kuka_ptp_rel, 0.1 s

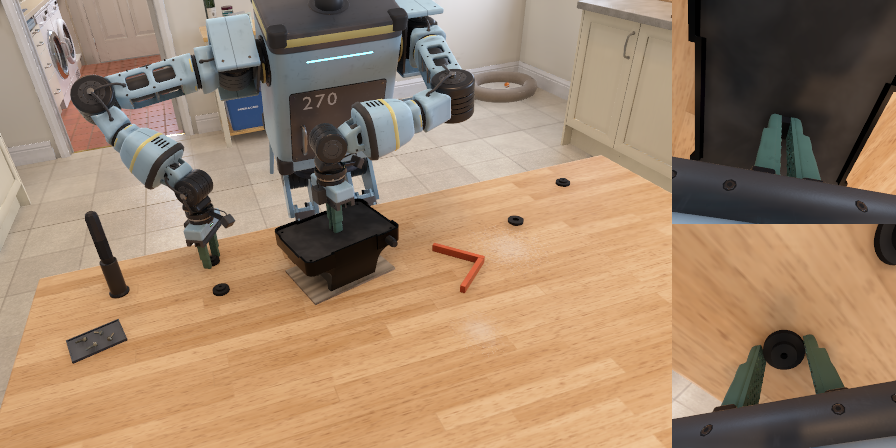R joints 62 89 -92 130 53 -55 -7, 231 -409 772, 0 0 -100, 86 -50 0, 39. L joints 100 -5 -97 84 -98 83 14, 394 -111 893, -1 1 -100, 97 25 0, 7. Torso joints 462. Base. Camera 1404 -366 1550, -82 21 -53, 29 95 -7

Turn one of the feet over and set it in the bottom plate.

R: GRIP(29.8)
L: PTP_REL {A1 -0.09, A2 -0.02, A3 0.02, A4 -0.18, A5 0.12, A6 0.03, A7 -0.15}
L: GRIP(24.4)
